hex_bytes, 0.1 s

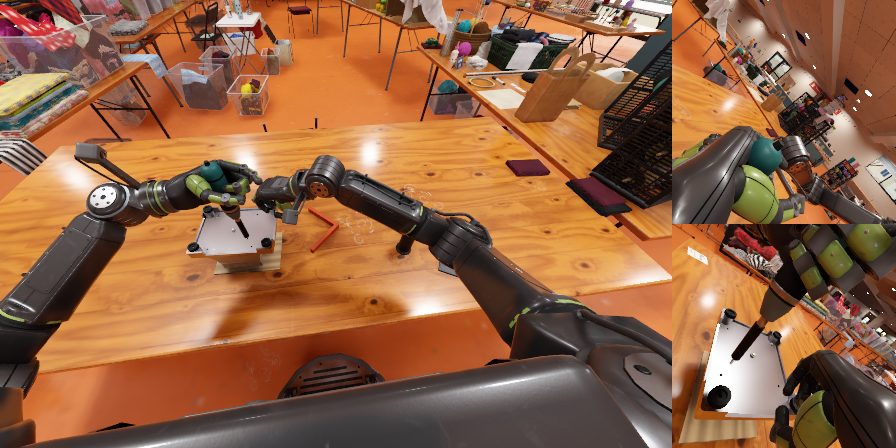R -165 446 381, -24 97 10, -90 -25 36, 4, tips 17 33 107, 18 61 108, 6 43 74, -10 40 66, -21 39 60. L -154 270 289, 92 0 -38, -38 3 -92, 20, tips 15 -22 124, 15 -71 125, 7 -44 74, -9 -37 71, -22 -33 68. Base. Head -8 52. Camera 612, 0 79 62, 100 0 0

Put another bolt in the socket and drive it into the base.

800800800800800800F348008008008008008008008008008008008008008008007AB8007FE800800800C9A800800800800800800800800800800800800800800800800800800800800
